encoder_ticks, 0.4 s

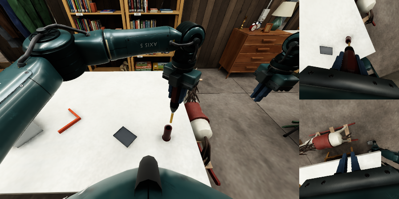R joints 77 69 -63 89 -95 104 -72, 461 -440 286, 0 0 -100, -100 0 0, 12. L joints 101 -4 -90 73 -79 92 35, 437 -103 309, 0 0 -100, -68 -73 0, 34. Torso joints 430. Base. Camera 112 -1 603, 73 -1 -69, -1 -100 0
2919,2833,1328,3059,963,3231,1231,12,3197,1998,1019,2879,1149,3092,2443,34,430,0,0,2048

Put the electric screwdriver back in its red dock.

2918,2833,1328,3059,964,3231,1231,12,3161,2012,991,2906,1122,3056,2451,0,430,0,0,2048
